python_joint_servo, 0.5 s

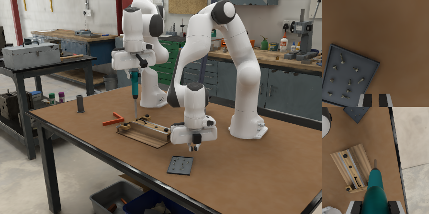R joints 44 20 -4 87 1 73 -35, 561 79 363, 0 0 -100, 97 -26 0, 35. L joints 60 24 -50 148 50 24 21, 479 358 66, 0 0 -100, -83 55 0, 9. Camera 1455 1135 686, -67 -67 -33, -70 71 -1
right.servo_j([0.775, 0.352, -0.066, 1.513, 0.021, 1.275, -0.603])
right.gripper.move(0.035)
left.servo_j([1.042, 0.412, -0.878, 2.588, 0.865, 0.417, 0.372])
left.gripper.move(0.009)

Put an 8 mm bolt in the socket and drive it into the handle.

right.servo_j([0.775, 0.351, -0.066, 1.512, 0.021, 1.276, -0.603])
right.gripper.move(0.000)
left.servo_j([0.967, 0.660, -0.853, 2.361, 1.039, 0.564, 0.992])
left.gripper.move(0.010)
